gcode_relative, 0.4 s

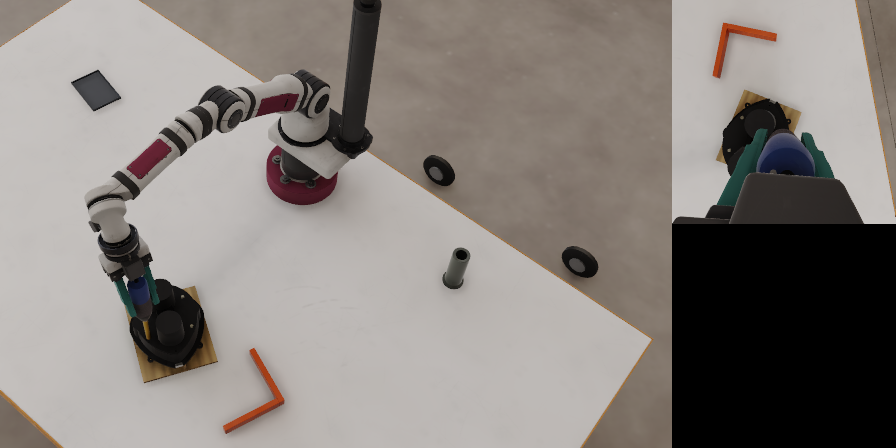R 555 72 224, 9 29 -95, 97 -26 1, 36. Camera 989 764 1655, -47 -31 -83, -63 78 6

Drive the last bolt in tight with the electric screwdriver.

G91 G1 X0.1 Y-0.5 Z0.2 A0.0 B0.0 C0.0 S0.0
